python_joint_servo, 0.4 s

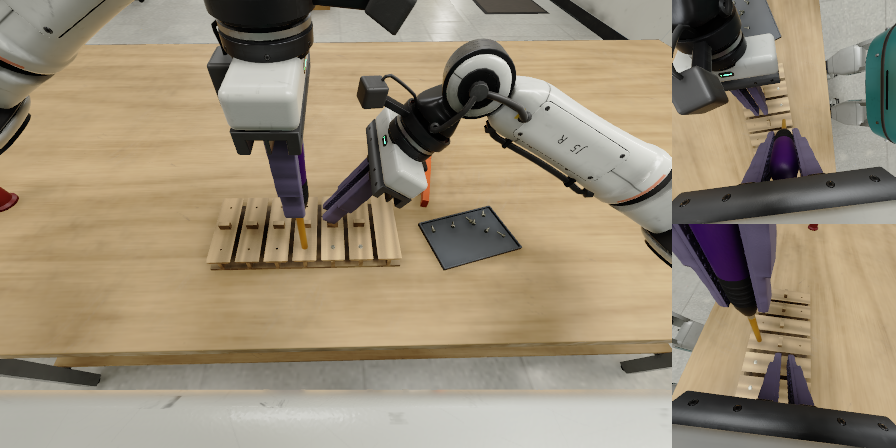R joints 65 33 -61 110 -94 78 -20, 419 6 57, 0 57 -82, 100 0 0, 11. L joints 91 18 -64 108 99 -115 2, 363 49 159, 1 1 -100, -100 0 -1, 31. Torso joints 212. Base. Camera 142 0 410, 58 0 -82, 0 -100 0
right.servo_j([1.134, 0.581, -1.062, 1.923, -1.633, 1.360, -0.350])
right.gripper.move(0.011)
left.servo_j([1.588, 0.311, -1.118, 1.878, 1.724, -2.010, 0.032])
left.gripper.move(0.031)
torso.move(0.212)
base.move(0.000, 0.000, 0.000)

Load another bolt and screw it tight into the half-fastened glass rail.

right.servo_j([1.141, 0.579, -1.060, 1.923, -1.629, 1.367, -0.346])
left.servo_j([1.669, 0.328, -1.168, 1.856, 1.787, -1.966, 0.018])
left.gripper.move(0.000)
torso.move(0.208)
